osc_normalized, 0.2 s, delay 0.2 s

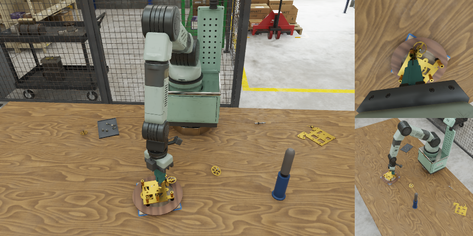R 425 -91 59, 0 0 -100, 57 82 0, 2. Camera 1105 63 806, -82 -10 -57, -10 99 -3

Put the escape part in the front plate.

[0.000, 0.000, -0.009, 0.000, 0.000, 0.000, 0.92]
